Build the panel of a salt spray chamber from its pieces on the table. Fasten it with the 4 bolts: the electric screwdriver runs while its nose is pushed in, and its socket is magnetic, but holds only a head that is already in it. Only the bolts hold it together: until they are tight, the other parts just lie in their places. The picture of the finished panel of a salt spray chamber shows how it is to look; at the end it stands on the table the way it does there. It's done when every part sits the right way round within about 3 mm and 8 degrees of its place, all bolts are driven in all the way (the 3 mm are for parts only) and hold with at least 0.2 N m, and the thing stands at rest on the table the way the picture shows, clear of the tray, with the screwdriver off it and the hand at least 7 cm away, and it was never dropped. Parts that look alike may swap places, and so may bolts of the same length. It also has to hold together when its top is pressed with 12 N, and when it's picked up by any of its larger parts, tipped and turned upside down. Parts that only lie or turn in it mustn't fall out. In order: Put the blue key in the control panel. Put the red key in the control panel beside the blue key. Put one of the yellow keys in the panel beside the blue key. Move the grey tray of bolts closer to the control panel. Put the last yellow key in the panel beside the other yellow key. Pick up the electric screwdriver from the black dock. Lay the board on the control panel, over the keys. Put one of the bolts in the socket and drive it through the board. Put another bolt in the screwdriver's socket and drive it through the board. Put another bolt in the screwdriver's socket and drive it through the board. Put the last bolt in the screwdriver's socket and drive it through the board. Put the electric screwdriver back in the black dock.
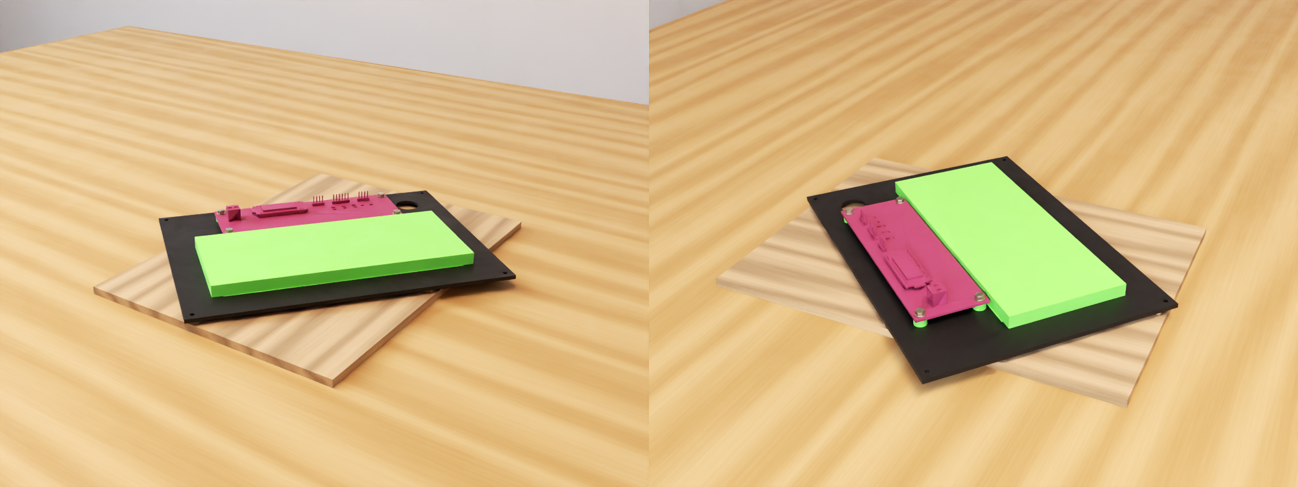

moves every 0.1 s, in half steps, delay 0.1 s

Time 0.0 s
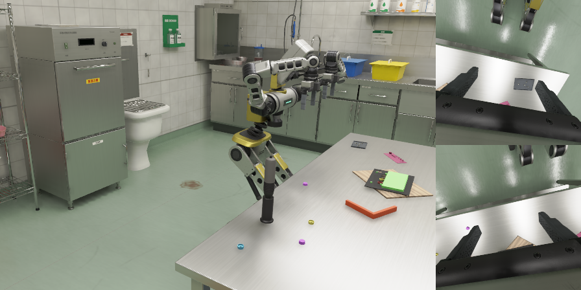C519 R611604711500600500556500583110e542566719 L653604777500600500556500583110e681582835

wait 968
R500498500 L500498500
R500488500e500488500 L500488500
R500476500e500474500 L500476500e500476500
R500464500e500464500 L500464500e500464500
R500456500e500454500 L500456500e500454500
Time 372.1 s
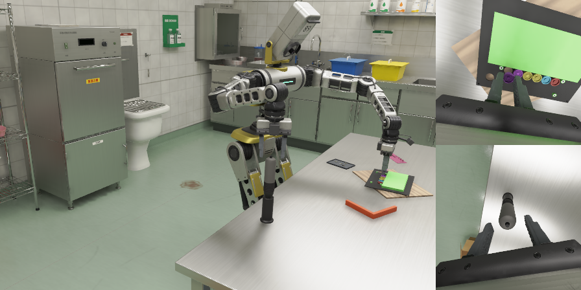C519 R550616557500600500600500492060e506578611 L694663662500600501450501413020e684580727

R499556502
R499548502
R500532500
R502518501
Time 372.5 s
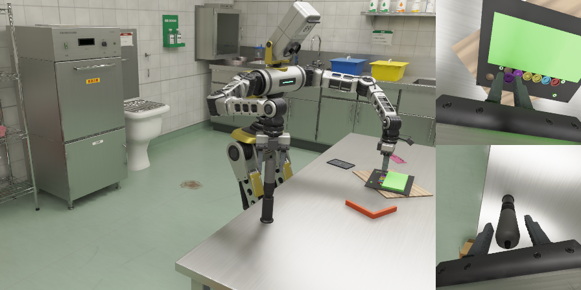C519 R550628557500600500600500492060e504582612 L694664662500600501450501413020e684580727

R502508501
hold
hold
R500500500500500500460
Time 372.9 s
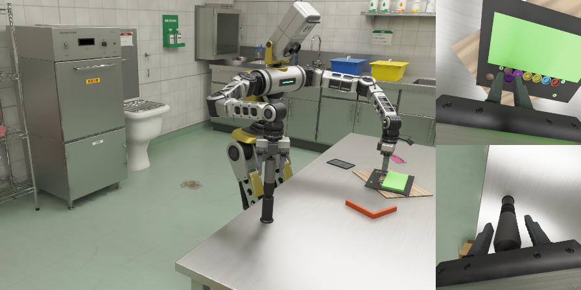C519 R550630557500600500600500492060e504583612 L694664662500600501450501413020e684580727

R500500500500500500460
R500500500500500500460
R503500499500500500490
R503500499500500500490
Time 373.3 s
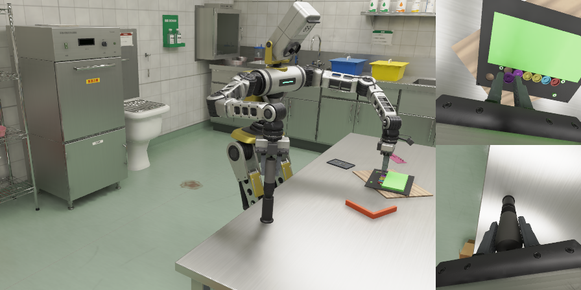C519 R549630557499600500600501492037e504583612 L694663662500600501450501413020e684580727

R503500499498500499490
hold
hold
hold
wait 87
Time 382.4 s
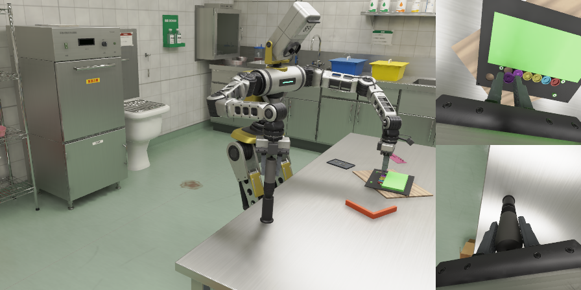C519 R550630557499600499600501492037e504583612 L694663662500600501450501413020e684580727

L500502500
L500506500
L500512500
L501520498
L501522498
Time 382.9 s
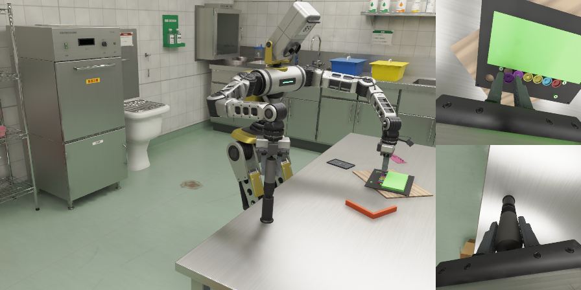C519 R550630557499600499600501492037e504583612 L694665662500600501450501413020e684580727

L501518498
L500512500
L499508502
L499506502
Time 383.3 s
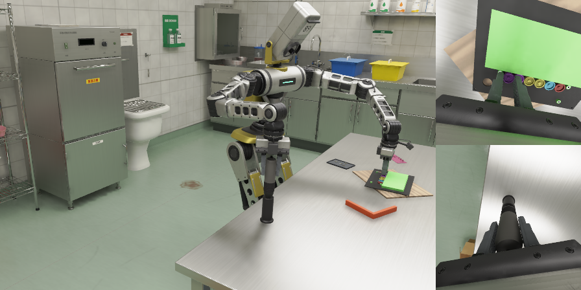C519 R550630557499600499600501492037e504583612 L694669662500600501450501413020e683583726

hold
hold
hold
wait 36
L503502499
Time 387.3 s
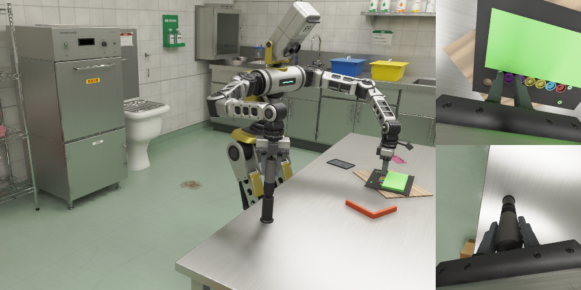C519 R550630557499600499600501492037e504583612 L694669662500600501450501413020e683583726

hold
L502502501
hold
hold
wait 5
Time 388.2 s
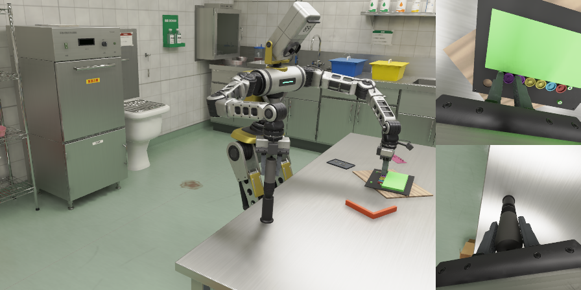C519 R550630557499600499600501492037e504583612 L694669662500600501450501413020e683583726

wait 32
L501500498
L503500499
hold
hold
hold
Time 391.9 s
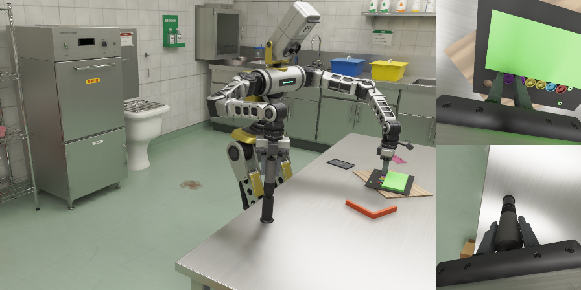C519 R550630557499600499600501492037e504583612 L695669662500600501450501413020e683583726

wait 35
L500502500500500500507
hold
hold
hold
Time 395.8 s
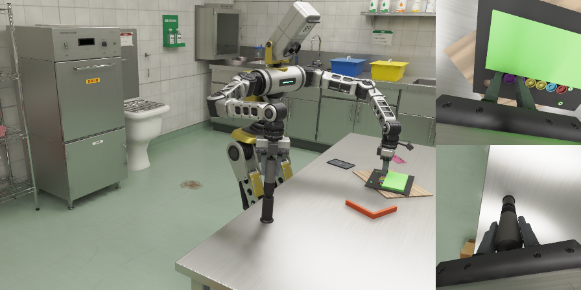C519 R550630557499600499600501492037e504583612 L695669662500600501450501413027e683583726

hold
hold
hold
hold
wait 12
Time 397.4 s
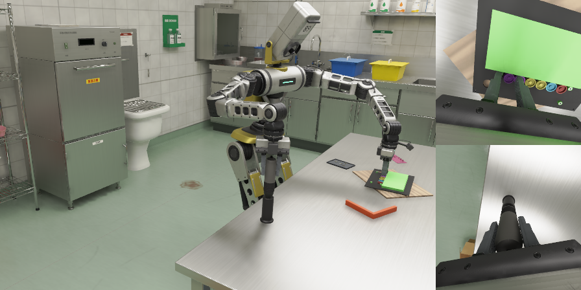C519 R550630557499600499600501492037e504583612 L695669662500600501450501413027e683583726

hold
hold
hold
hold
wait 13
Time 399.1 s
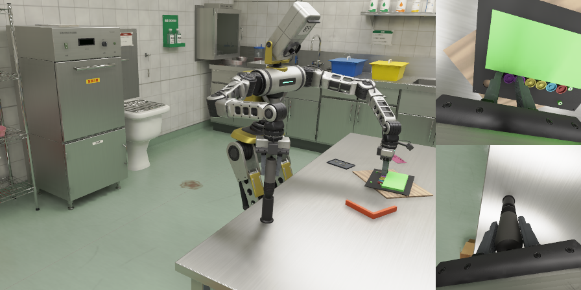C519 R550630557499600499600501492037e504583612 L695669662500600501450501413027e683583726

hold
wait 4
L501500498500500500497
hold
L500500500500500500497
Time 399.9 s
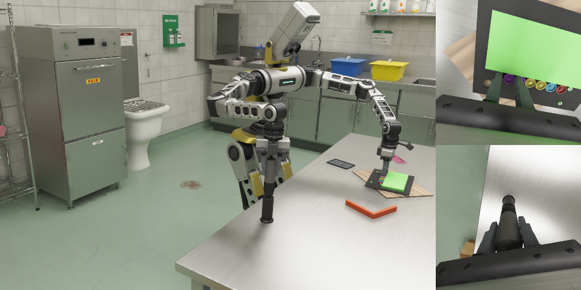C519 R550630557499600499600501492037e504583612 L695669662500600501450501413024e683583726

hold
L502500501500500500497
hold
L500500500500500500497
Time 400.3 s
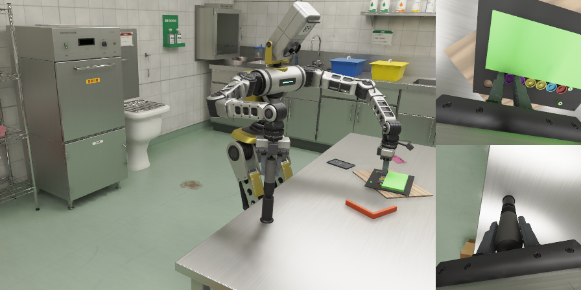C519 R550630557499600499600501492037e504583612 L695669662500600501450501413018e683583726

hold
L498500499499500502497
hold
L498502496500500500497
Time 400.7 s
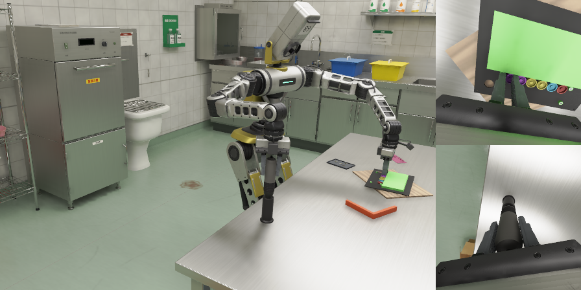C519 R550630557499600499600501492037e504583612 L695669663499600501450500413012e683583726

hold
L498502496500500500497
hold
L498502499499500502497
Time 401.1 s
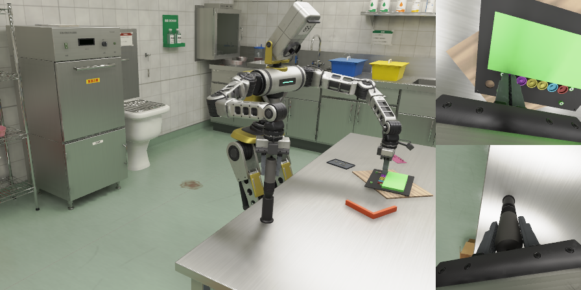C519 R550630557499600499600501492037e504583612 L695669662500600501450501413002e683583725

R500500500500500500500 L500500500500500500500
hold
hold
hold
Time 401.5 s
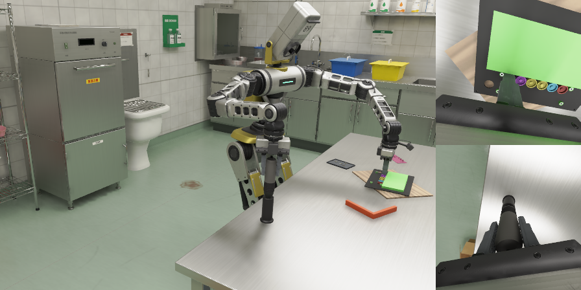C519 R550630557499600499600501492037e504583612 L695669662500600501450501413000e683583725

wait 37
L500498500
L500494500
L500488500500500500532
L500480500
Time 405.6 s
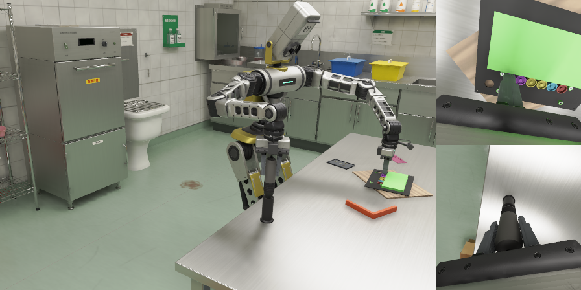C519 R550630557499600499600501492037e504583612 L695668662500600501450501413003e683583725

L500476500
L499478497
L500484500
L500492500
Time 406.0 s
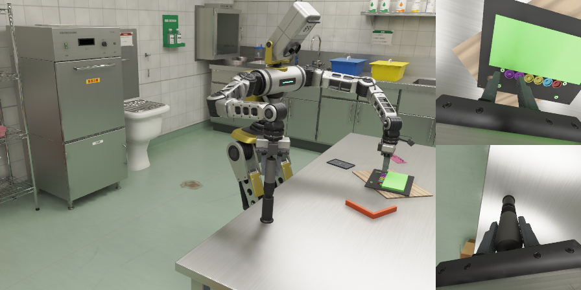C519 R550630557499600499600501492037e504583612 L695664662500600501450501413032e684581726

hold
hold
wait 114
L501500503500498500500
R500494500 L505498511500492500500
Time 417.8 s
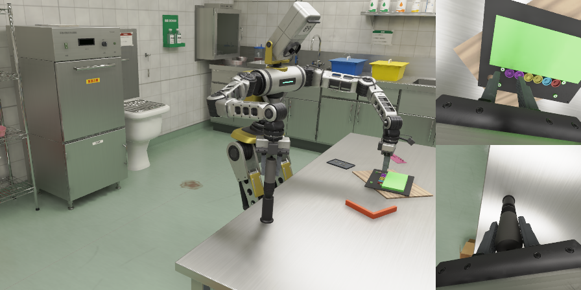C519 R550630557499600499600501492037e504583612 L695663662500600501451501413032e684580727

R500484500 L513498521500482500500
R500466500 L525498539500468500500
R499454502 L535498555498452499500
R499442502 L543498568498442499500
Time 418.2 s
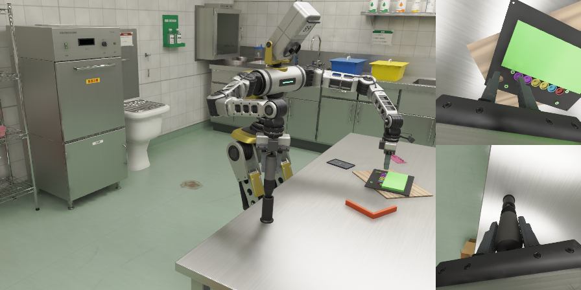C519 R550626557499600499600501492037e504582612 L699663668500600501467501405032e686579731

R499436502 L549498574499436497500
R502434501 L549498577499434497500
R502436501 L545498579500434500500
R501438506 L545496579500434500500
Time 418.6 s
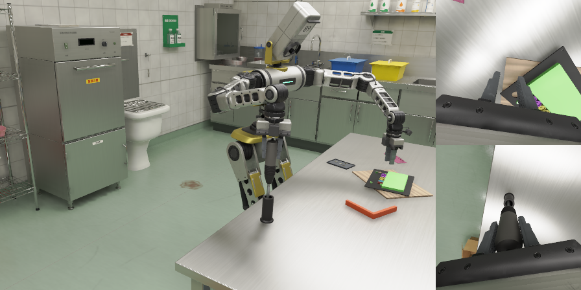C519 R549613557499600499600501492037e506578611 L709662684501600500515500401032e689577745

R502444516 L545496579500434500500
R500458543 L545494576498434499500e501488556
R496474570 L544494574498434499500
R498488574 L544494574499434497500
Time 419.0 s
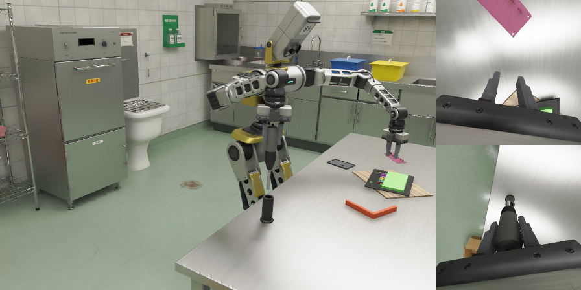C519 R549603564499600499600501492037e505575612 L718661701501600500561499421032e690576759

R504496561 L546498575499434497500
R511498530 L548498576498434499500
R512498501 L548496576498434499500
L546496578498434499500
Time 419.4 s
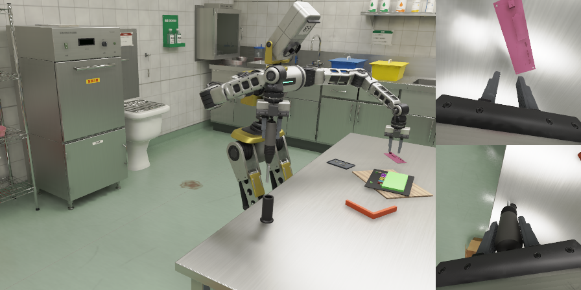C519 R551602573499600499600501492037e499575614 L729660720503600500594497466032e688575771

R504498498 L544498574498436499500
L537510559498448499500
L526522540498464499500
L514524519500482500500
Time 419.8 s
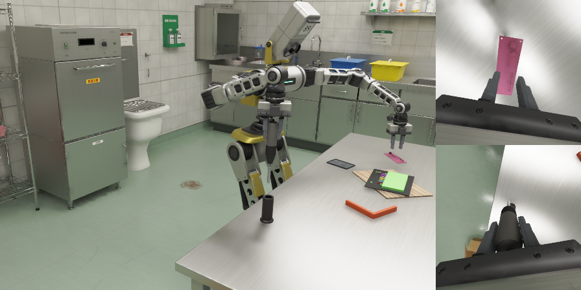C519 R551602573499600499600501492037e499575614 L736662732503600500600497502032e687576776

L505518506
L500510500
L500504500
hold
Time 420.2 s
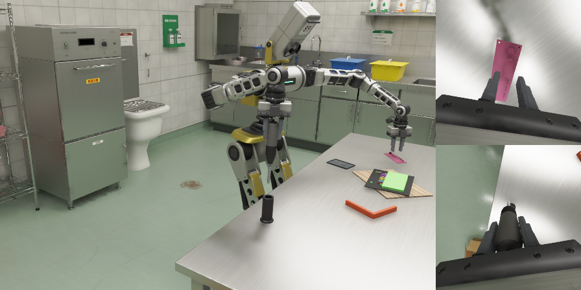C519 R551602573499600499600501492037e499575614 L738665733503600501600497507032e687578775

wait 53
L500502500
L500510500
L500520500
L500528500
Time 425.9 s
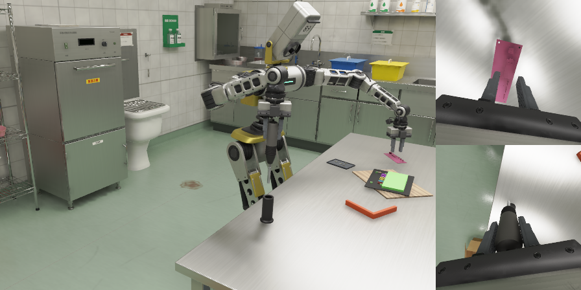C519 R551602573499600499600501492037e499576614 L738667733503600501600497507032e687579774

L500530500
L500524500
L500516500
hold
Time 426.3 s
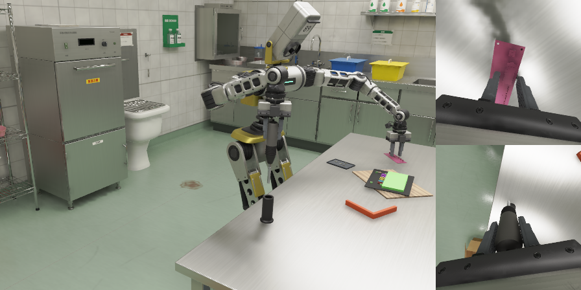C519 R551602573499600499600501492037e499576614 L738672733503600500600497507032e687581772

hold
L500500500500500500496
hold
L500500500500500500496
